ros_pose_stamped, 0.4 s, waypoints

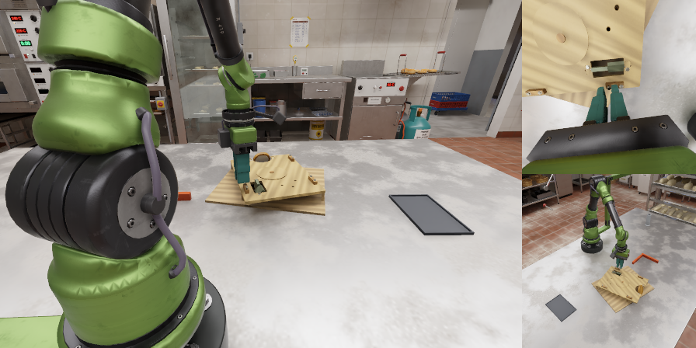R 339 -92 69, 0 0 -100, -96 -29 0, 12. Camera -174 -122 314, 90 -2 -43, -3 -100 -1
pose: {position: {x: 0.3388, y: -0.0917, z: 0.0689}, orientation: {x: 0.804, y: -0.594, z: -0.001, w: 0.002}}
gripper: {position: 0.0118}

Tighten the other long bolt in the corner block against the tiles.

pose: {position: {x: 0.3392, y: -0.0908, z: 0.0650}, orientation: {x: 0.804, y: -0.594, z: -0.001, w: 0.002}}
